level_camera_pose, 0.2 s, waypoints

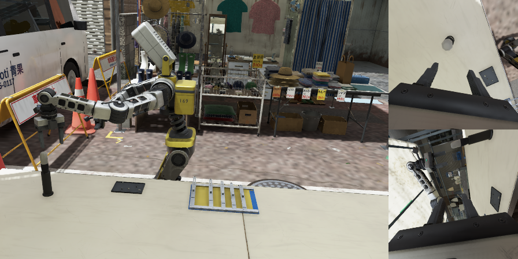R -495 607 1671, 7 0 -100, 1 100 0, 40. L -590 582 1331, 0 100 0, 74 0 67, 70. Base. Camera 1608, 2 34 94, 100 -5 0
R376652668507500400501600500040 L352646583500600500574500567070 B500500500

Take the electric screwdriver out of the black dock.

R377652668507500400501600500040 L353645583500600500574500567070 B531500500
